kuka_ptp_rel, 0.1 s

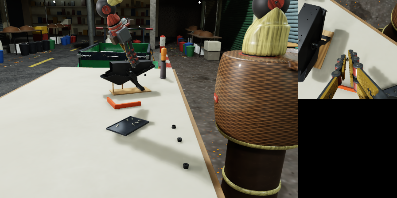R joints 7 37 17 86 -25 63 -33, 566 -171 200, -37 -34 -86, -67 74 0, 6. Torso joints 289. Base. Camera 467 991 400, 2 -95 -31, -100 -2 1

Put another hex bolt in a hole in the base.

PTP_REL {A1 3.20, A2 -2.18, A3 -0.03, A4 1.50, A5 2.69, A6 -4.12, A7 -6.97}
GRIP(0.1)
